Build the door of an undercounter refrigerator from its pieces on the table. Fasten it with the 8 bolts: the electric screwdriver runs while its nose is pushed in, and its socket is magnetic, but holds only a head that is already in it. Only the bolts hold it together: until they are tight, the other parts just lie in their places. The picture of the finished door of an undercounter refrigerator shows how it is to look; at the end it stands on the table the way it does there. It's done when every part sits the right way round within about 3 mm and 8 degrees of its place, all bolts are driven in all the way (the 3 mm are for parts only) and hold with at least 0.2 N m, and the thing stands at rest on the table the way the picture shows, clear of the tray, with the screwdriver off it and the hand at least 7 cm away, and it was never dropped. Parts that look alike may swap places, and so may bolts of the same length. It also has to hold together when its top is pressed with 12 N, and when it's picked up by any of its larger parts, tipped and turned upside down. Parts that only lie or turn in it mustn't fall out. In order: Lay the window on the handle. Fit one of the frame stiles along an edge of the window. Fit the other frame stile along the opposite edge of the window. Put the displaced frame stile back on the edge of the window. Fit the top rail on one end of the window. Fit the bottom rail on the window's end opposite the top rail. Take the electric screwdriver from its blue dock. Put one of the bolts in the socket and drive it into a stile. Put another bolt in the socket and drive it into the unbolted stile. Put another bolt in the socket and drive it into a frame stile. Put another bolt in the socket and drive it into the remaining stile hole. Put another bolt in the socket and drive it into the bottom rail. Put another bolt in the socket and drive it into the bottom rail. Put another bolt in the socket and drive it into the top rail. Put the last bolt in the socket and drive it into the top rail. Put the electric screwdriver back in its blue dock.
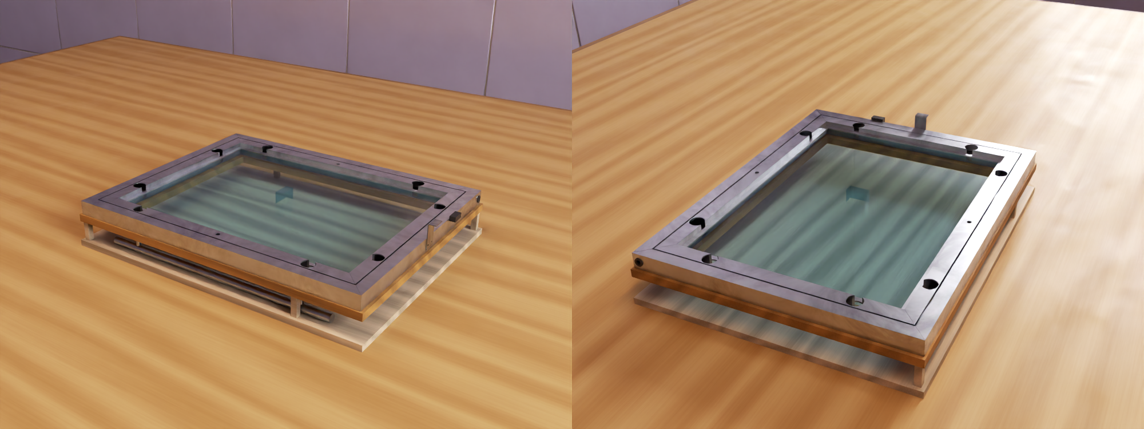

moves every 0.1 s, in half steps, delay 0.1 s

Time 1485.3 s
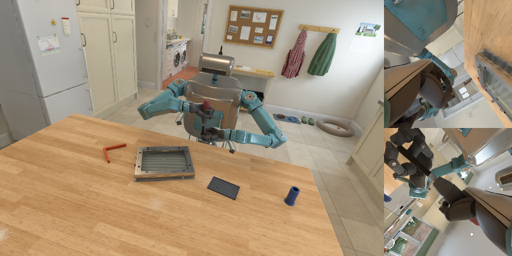C529 R539605474571499430570495571000t536562603i520536570m506535569e443635534 L526644483405520478523505403000t518461606i519448608m506456570e641646496

L501496502
Ri502511485 L500496500
L500496500e503490497
L500496500
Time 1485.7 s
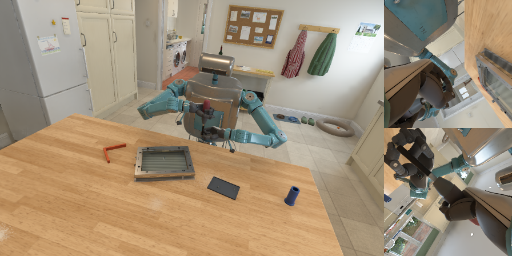C529 R539605474571499430570495571000t536562603i520536570m506535569e443635534 L526643483405520478523505403000t518461606i519448608m506456570e642645496

L500496500t499499499
Rm500509489
hold
Ri501511486
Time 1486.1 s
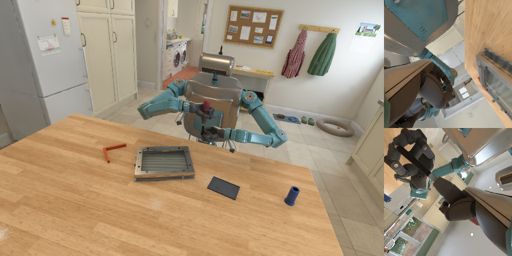C529 R539605474571499430570495571000t536562603i520536570m505535569e443635534 L526643483405520478523505403000t518461606i519448608m506456570e642644496

L500502500
L500506500
L500512500
L500516500
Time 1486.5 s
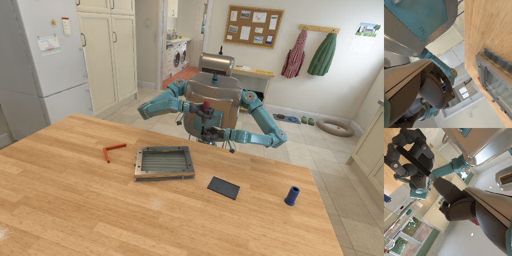C529 R539605474571499430570495571000t535563603i519536570m505535569e443635534 L526644483405520478523505403000t517461606i519448608m506456570e642645496

L500514500
L501510502
L501506502
L500504500
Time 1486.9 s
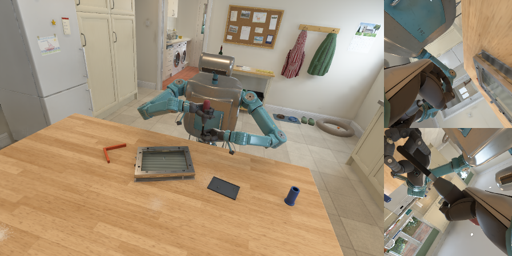C529 R539605474571499430570495571000t535563603i519536570m505535569e443635534 L526646483405520478523505403000t517461606i519448608m506456570e642646497

Ri502511486
hold
hold
hold
Rm500510490
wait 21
Ri503511486
hold
hold
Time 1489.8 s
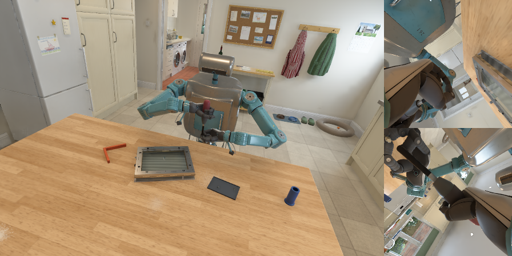C529 R539605474571499430570495571000t536562603i520536570m505535569e443635534 L526647483405520478523505403000t517461606i519448608m506456570e642646497

Ri502511486
hold
Lt501499500
hold
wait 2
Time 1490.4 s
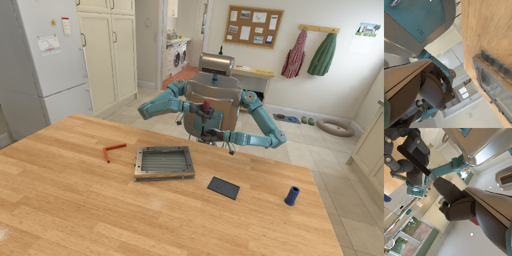C529 R539605474571499430570495571000t536562603i520536570m505535569e443635534 L526647483405520478523505403000t518461607i519448608m506456570e642646497

Lt500498499
hold
Ri501511486
hold
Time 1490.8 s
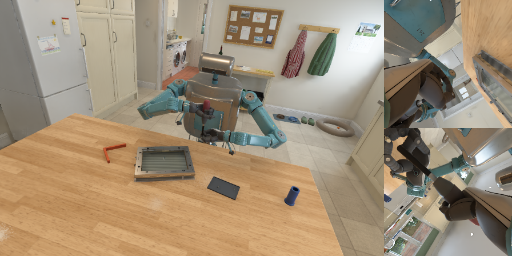C529 R539605474571499430570495571000t536562603i520536570m505535569e443635534 L526647483405520478523505403000t518461607i519448607m506456570e642646497

hold
hold
Rm501509489
hold
hold
hold
Ri502511486
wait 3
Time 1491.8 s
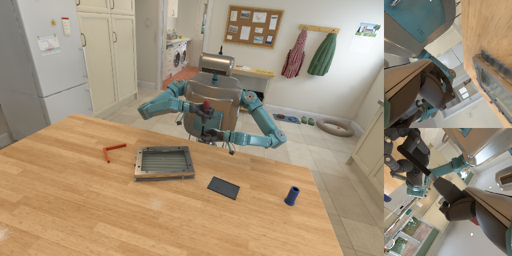C529 R539605474571499430570495571000t535563603i520536570m506535569e443635534 L526647483405520478523505403000t518461607i519448607m506456570e642646497

Rm500510489
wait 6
Rm499510490
hold
hold
hold
hold
hold
Rm501509489
hold
hold
L501498502497502503500
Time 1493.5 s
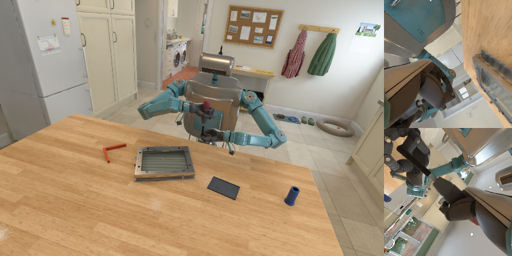C529 R539605474571499430570495571000t535563603i520536570m506535569e443635534 L526647483405520478523505403000t518461607i519448607m506456570e642646497

L501496502492504507500
L503494501489506510500
L503494501490506512500
L503494501490506512500
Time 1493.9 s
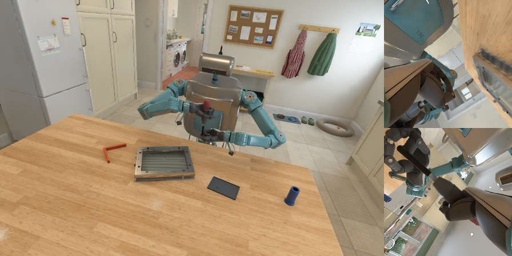C529 R539605474571499430570495571000t535563603i520536570m506535569e443635534 L526645483403514480520500402000t518461607i519448607m506456570e641648498

L503494501491504510500e493520509
L502494499495504508500
L500494500496502506500
L500494500
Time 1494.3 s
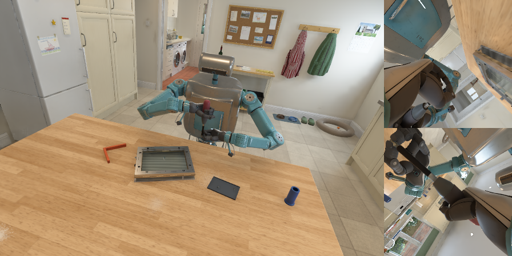C529 R539605474571499430570495571000t535563603i520536570m506535569e443635534 L526644483402506483517496401000t518461607i519448607m506456570e640652499

hold
L500496500
Rm500510490
L498496501
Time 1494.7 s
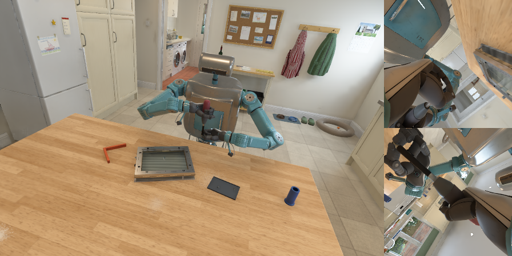C529 R539605474571499430570495571000t535563603i520536570m506535569e443635534 L526643483402505483517496402000t518461607i519448607m506456570e640651499

L498494501
L500494500
hold
hold
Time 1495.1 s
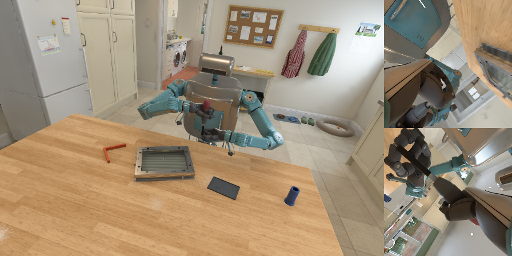C529 R539605474571499430570495571000t535563603i520536570m506535569e443635534 L526642483402505483517496402000t518461607i519448608m506456570e640651499

Lt499498499
hold
L501500502
L501504502
L501510502
L502516499
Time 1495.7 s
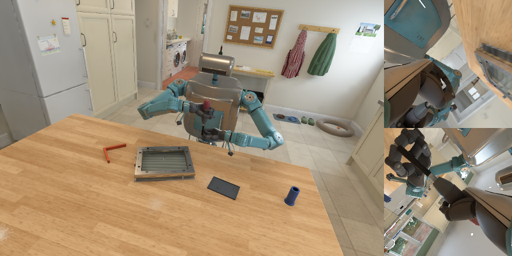C529 R539605474571499430570495571000t535563603i520536570m506535569e443635534 L526643484402505483517496402000t517461607i519448608m506456570e640652499

L502516499
L500512500
L500508500t501499499
hold
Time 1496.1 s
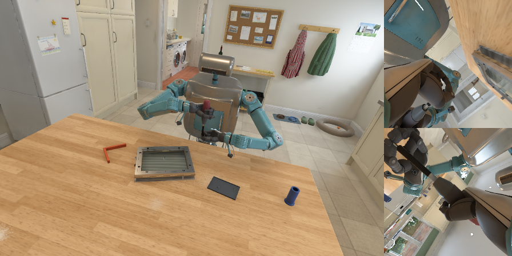C529 R539605474571499430570495571000t535563603i520536570m506535569e443635534 L526645484402505483517496402000t517460606i519449607m506456570e640653500

L501502502
hold
hold
hold
hold
